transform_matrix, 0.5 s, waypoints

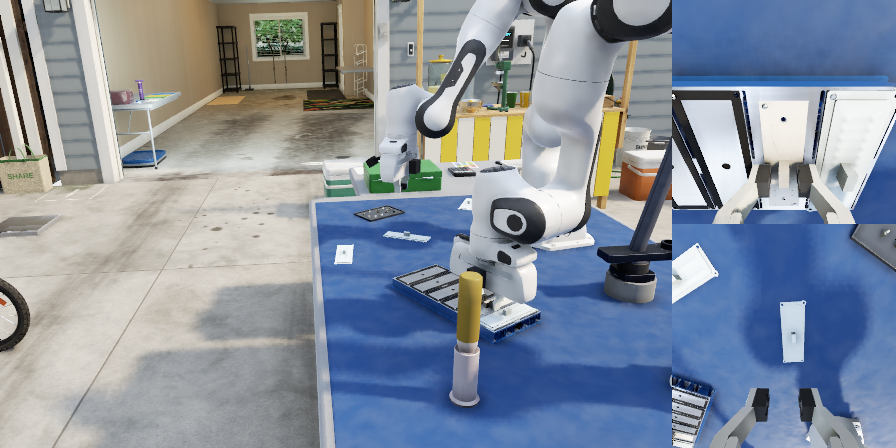R 445 -425 919, 0 1 -100, -55 -84 -1, 25. L 347 65 797, 0 0 -100, -49 87 0, 22. Camera 710 1047 1322, -5 -94 -33, -100 6 -3
right matrix: 0.837 -0.548 0.002 0.445 -0.548 -0.837 0.008 -0.425 -0.003 -0.007 -1.000 0.919; gripper: 0.025
left matrix: -0.870 -0.492 0.001 0.347 -0.492 0.870 -0.002 0.065 0.000 -0.002 -1.000 0.797; gripper: 0.022

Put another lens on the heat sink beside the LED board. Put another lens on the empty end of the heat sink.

right matrix: 0.865 -0.502 -0.006 0.426 -0.502 -0.865 0.001 -0.431 -0.005 0.002 -1.000 0.822; gripper: 0.024
left matrix: -0.791 -0.612 0.001 0.344 -0.612 0.791 -0.001 0.083 0.000 -0.002 -1.000 0.858
